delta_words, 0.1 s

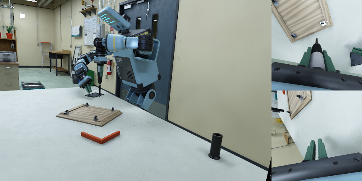R -351 353 1556, 50 65 -57, -70 69 17, 9. L -231 180 1332, 1 100 1, -55 0 84, 31. Base. Camera 419, 1 20 98, 100 -6 0

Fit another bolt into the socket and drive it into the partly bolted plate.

R left 1 down 2 away 18 tipaway 13 cw 10 tipright 2 open 1 L right 23 down 3 near 27 tipaway 0 close 31 B500500500
